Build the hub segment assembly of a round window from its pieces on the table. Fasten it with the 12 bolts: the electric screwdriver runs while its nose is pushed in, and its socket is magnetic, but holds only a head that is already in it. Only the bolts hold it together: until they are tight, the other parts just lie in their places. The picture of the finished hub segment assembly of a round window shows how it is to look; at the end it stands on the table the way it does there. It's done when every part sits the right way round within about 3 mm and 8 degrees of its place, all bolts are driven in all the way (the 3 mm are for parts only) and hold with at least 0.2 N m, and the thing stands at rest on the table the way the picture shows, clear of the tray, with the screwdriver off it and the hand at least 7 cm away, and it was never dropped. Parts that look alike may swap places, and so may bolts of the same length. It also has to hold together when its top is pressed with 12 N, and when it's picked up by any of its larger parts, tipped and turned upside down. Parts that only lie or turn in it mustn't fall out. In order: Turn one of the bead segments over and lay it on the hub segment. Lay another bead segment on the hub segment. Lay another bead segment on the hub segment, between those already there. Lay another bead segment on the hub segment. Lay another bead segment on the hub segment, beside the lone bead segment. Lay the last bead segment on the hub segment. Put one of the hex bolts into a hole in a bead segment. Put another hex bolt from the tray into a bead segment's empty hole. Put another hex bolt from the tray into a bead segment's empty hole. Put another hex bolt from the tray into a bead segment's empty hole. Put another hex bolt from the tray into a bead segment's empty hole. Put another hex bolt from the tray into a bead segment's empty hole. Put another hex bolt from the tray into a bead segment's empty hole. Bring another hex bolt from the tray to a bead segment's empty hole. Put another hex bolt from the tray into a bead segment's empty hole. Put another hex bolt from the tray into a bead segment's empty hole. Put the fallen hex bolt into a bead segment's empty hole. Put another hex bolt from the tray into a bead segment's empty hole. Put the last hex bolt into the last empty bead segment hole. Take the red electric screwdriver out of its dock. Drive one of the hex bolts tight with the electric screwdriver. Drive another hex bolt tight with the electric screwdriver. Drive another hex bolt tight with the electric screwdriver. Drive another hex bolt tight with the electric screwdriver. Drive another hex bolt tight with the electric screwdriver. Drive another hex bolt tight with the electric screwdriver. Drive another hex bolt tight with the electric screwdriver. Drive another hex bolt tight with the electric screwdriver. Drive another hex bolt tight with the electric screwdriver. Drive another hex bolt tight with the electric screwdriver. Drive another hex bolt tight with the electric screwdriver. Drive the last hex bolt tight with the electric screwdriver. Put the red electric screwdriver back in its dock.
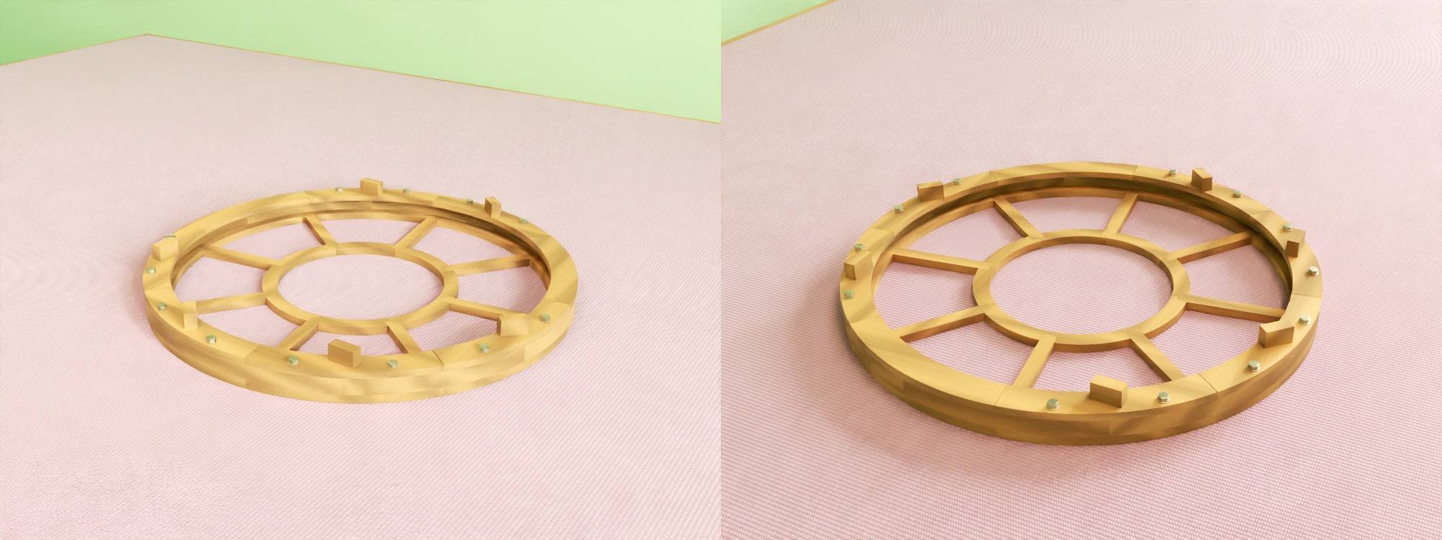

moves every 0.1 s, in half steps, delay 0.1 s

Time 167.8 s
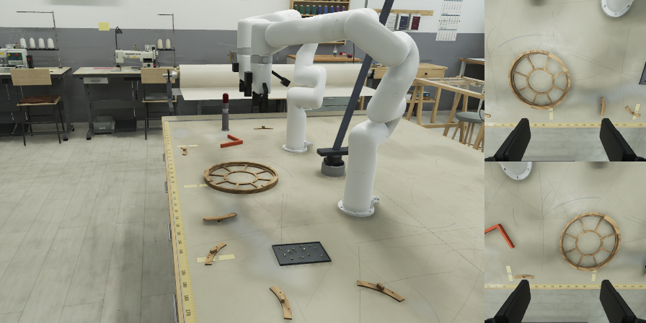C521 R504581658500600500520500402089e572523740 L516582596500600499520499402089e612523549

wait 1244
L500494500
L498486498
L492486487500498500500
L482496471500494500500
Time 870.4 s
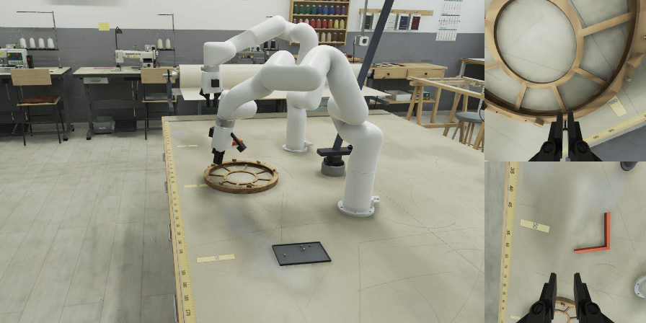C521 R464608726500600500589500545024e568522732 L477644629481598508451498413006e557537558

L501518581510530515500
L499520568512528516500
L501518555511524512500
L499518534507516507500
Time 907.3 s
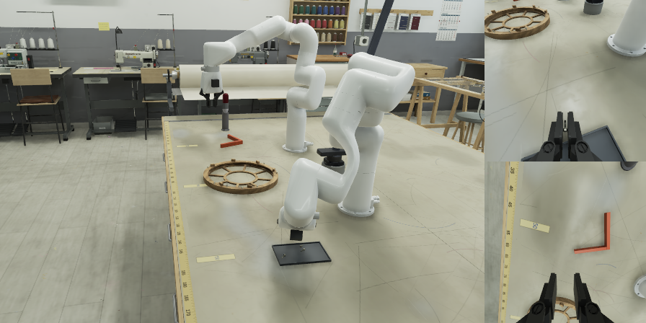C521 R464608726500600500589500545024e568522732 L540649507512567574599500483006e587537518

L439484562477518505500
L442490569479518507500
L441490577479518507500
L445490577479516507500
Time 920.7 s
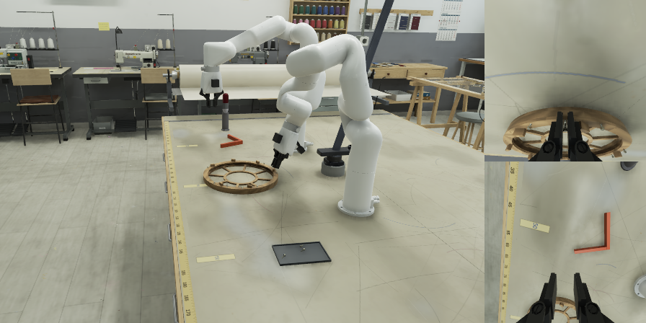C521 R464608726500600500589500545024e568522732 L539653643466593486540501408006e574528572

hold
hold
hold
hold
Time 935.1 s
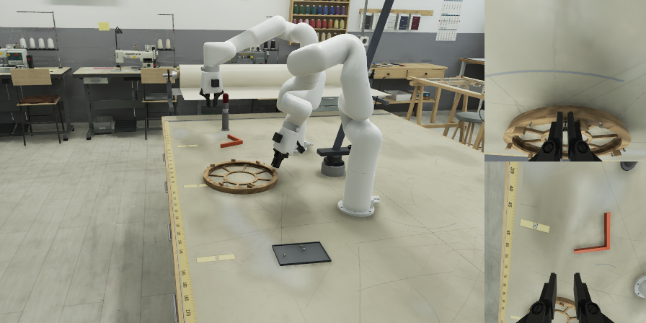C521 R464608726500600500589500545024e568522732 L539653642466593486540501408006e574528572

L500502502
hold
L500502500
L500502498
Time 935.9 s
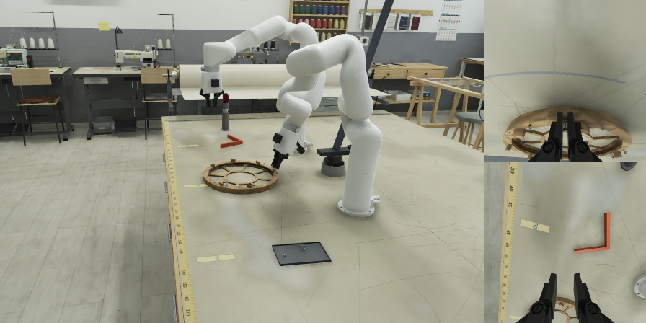C521 R464608726500600500589500545024e568522732 L539654642466593486540501408006e574528572

hold
L500502500
hold
hold
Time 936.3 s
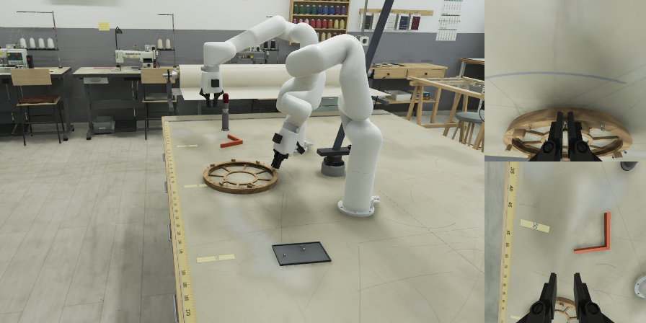C521 R464608726500600500589500545024e568522732 L539654642466593486540501408006e573528572

L500502500
hold
L500504500
hold
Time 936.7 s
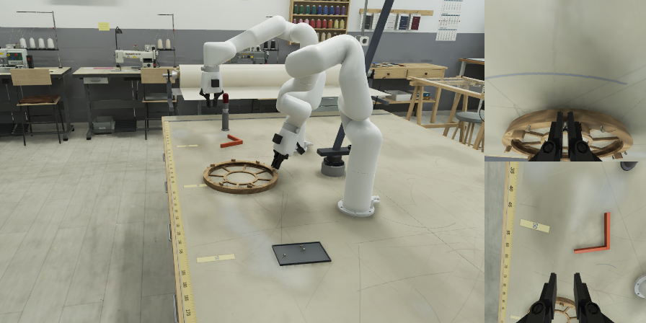C521 R464608726500600500589500545024e568522732 L539654642466593486540501408006e573529572

L500504500
hold
hold
hold
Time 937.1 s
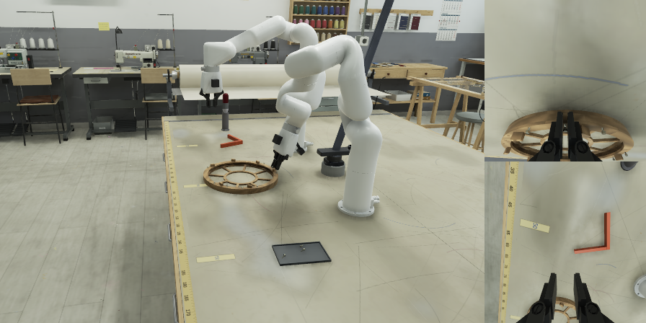C521 R464608726500600500589500545024e568522732 L539655642466593486540501408006e572529573

hold
hold
hold
hold
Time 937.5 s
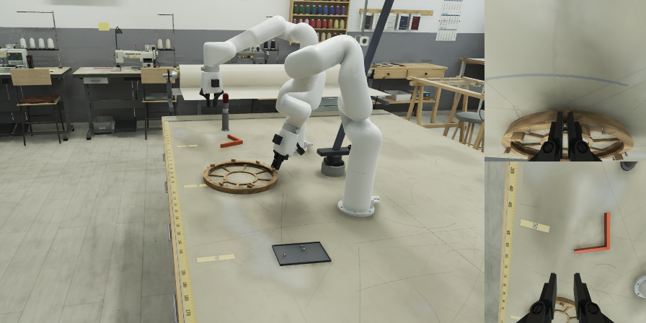C521 R464608726500600500589500545024e568522732 L539655642466593486540501408006e572529572

hold
hold
hold
hold
hold
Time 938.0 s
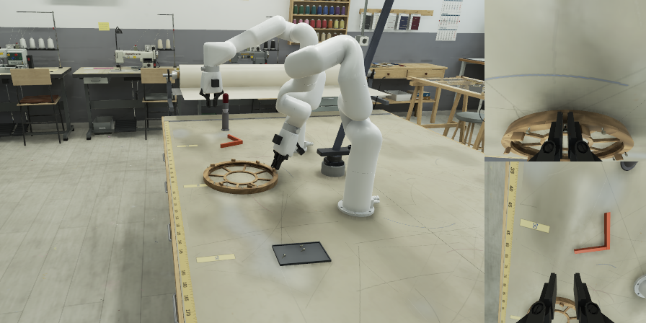C521 R464608726500600500589500545024e568522732 L539655642466593486540501408006e572529573

hold
hold
hold
hold
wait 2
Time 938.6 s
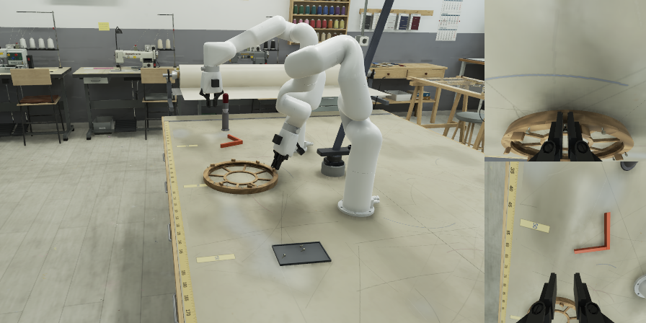C521 R464608726500600500589500545024e568522732 L539655642466593486540501408006e572529573

hold
hold
hold
hold
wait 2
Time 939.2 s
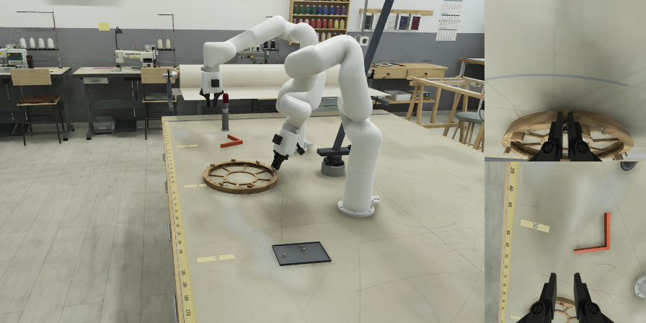C521 R464608726500600500589500545024e568522732 L539655642466593486540501408006e572529573

hold
hold
hold
hold
hold
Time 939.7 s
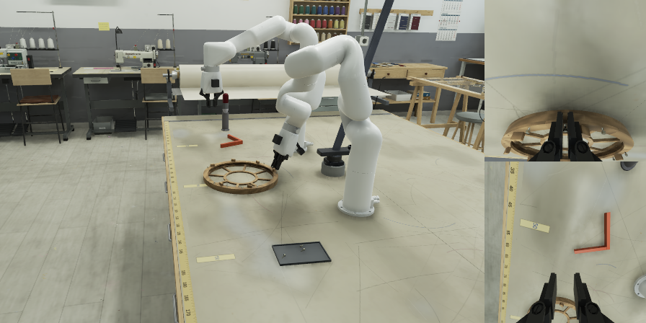C521 R464608726500600500589500545024e568522732 L539655642466593486540501408006e572529573

hold
hold
hold
hold
hold
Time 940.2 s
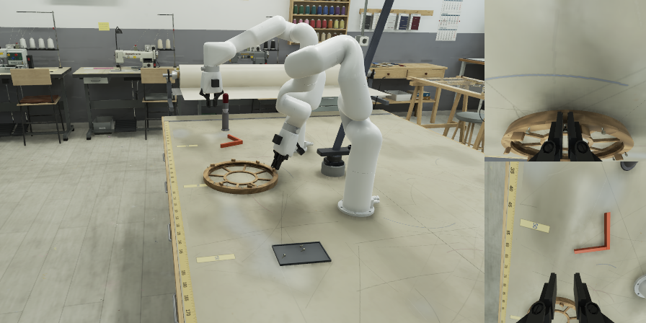C521 R464608726500600500589500545024e568522732 L539655642466593486540501408006e572529573

hold
hold
hold
hold
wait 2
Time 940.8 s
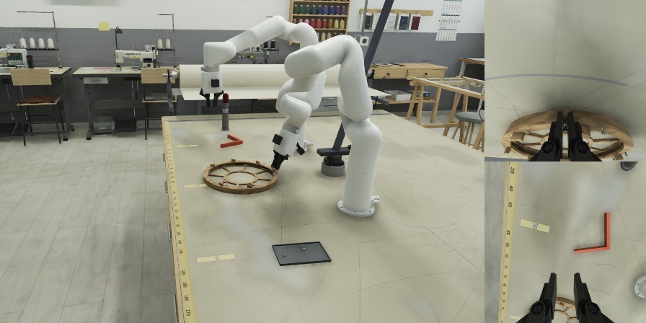C521 R464608726500600500589500545024e568522732 L539655642466593486540501408006e572529573

hold
hold
hold
hold
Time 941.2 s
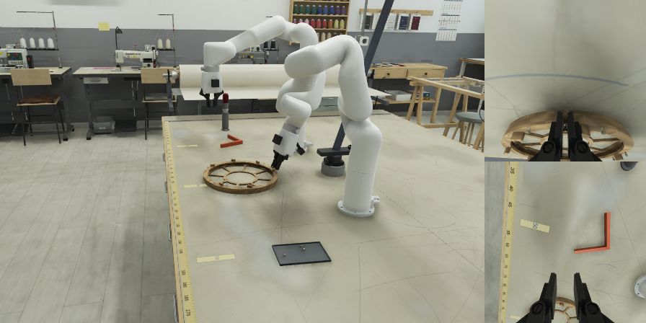C521 R464608726500600500589500545024e568522732 L539655642466593486540501408006e572529573

hold
hold
hold
hold
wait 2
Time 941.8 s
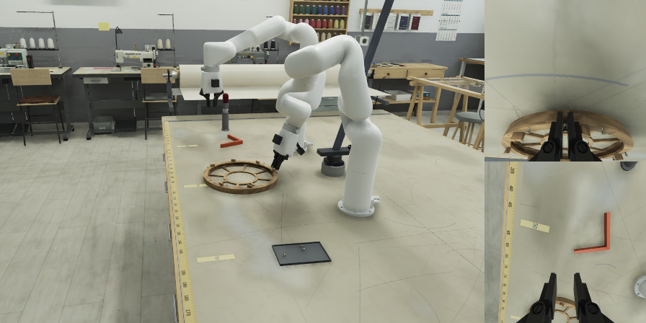C521 R464608726500600500589500545024e568522732 L539655642466593486540501408006e572529573

hold
hold
hold
hold
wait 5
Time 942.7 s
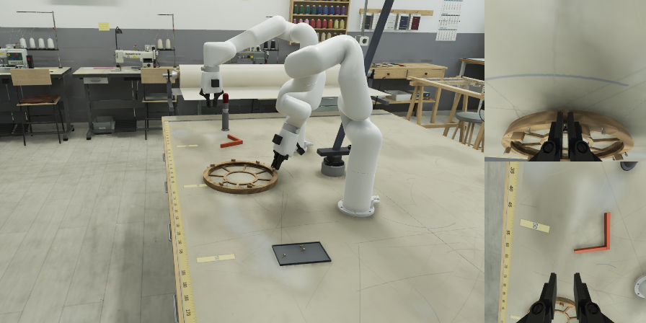C521 R464608726500600500589500545024e568522732 L539655642466593486540501408006e572529573

hold
hold
hold
hold
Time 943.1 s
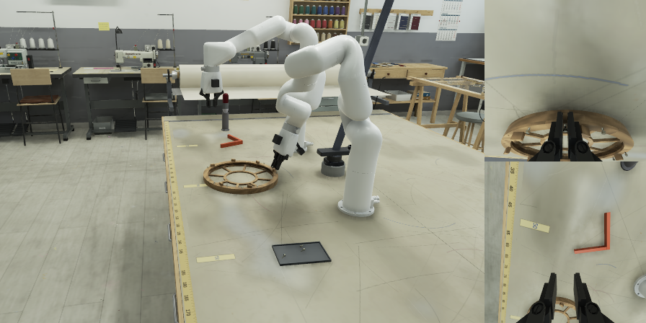C521 R464608726500600500589500545024e568522732 L539655642466593486540501408006e572529573

hold
hold
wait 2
L500500500500500500515
L500500500500500500506
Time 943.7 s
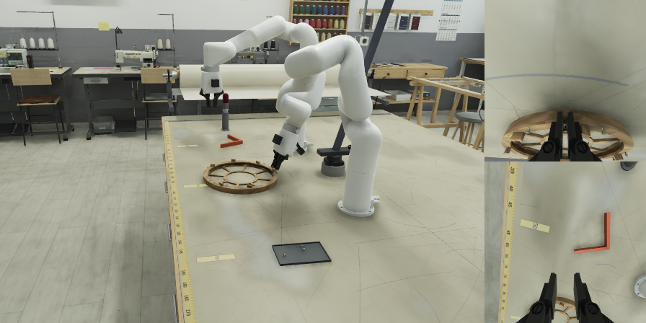C521 R464608726500600500589500545024e568522732 L539655642466593486540501408006e572529573

hold
hold
L498496498
L497488496
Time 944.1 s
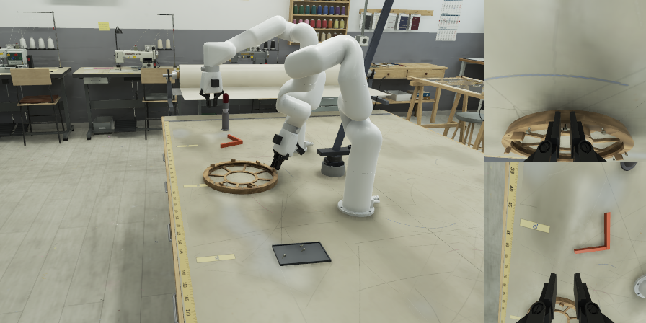C521 R464608726500600500589500545024e568522732 L539655643466593486540501408012e572529573

L489482490
L477478477501498496500
L461474460503494490500
L449474447508492485500
